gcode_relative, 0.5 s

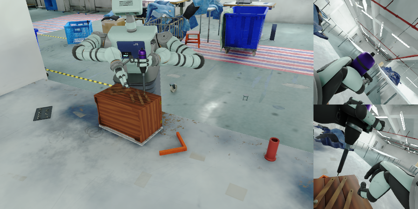R 680 111 265, 22 43 -88, 94 13 30, 4, tips 15 27 90, 15 52 92, 5 36 62. L 685 138 401, 41 -90 11, -91 -42 -1, 0, tips 10 -34 98, 16 -31 100, 5 -36 69. Base. Camera 1683 390 750, -86 -13 -49, -13 99 -4

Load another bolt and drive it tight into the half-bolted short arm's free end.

T1 G91 G1 X3.5 Y5.7 Z0.4 A-1.2 B-0.5 C-0.2 S3.8
T2 G91 G1 X15.8 Y20.6 Z-30.2 A2.0 B0.8 C5.0 S0.0
T2 M100 (index) 1.0 1.0 -0.8
